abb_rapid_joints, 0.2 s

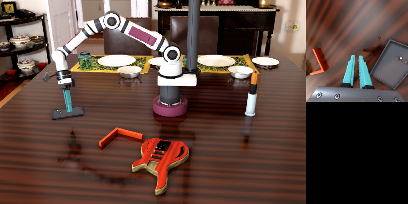R joints 81 54 74 4 71 119, 159 -453 828, 33 16 -93, -74 -57 -36, 10. Camera 1430 4 1467, -90 -6 -42, -6 100 -1
MoveAbsJ [80.9,53.7,74.3,3.7,71.4,119.1], vmax, fine, tool0;
g_MoveTo 10.2;

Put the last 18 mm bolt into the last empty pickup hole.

MoveAbsJ [80.9,55.5,69.1,-3.6,70.8,131.7], vmax, fine, tool0;
